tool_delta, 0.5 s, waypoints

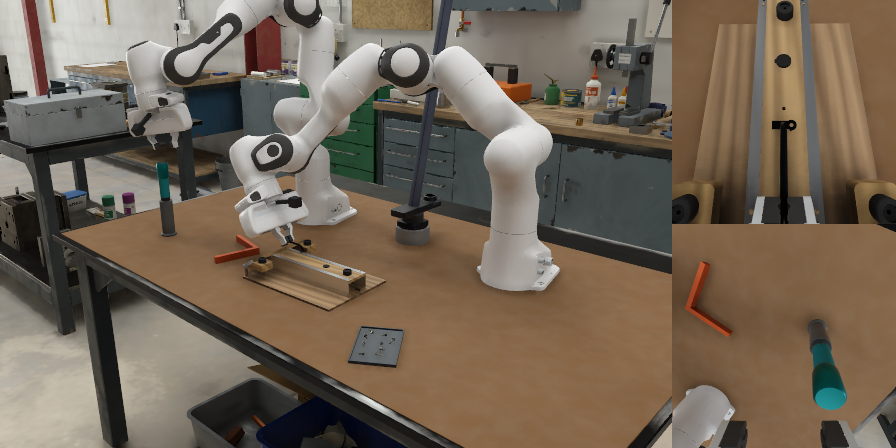R -498 398 1876, 17 99 -1, -91 16 39, 48. L -137 596 1612, 43 82 -38, -67 0 -75, 5. Camera 686, 0 33 95, 100 1 0

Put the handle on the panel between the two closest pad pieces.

R481541519481506483500 L500500500500500500499
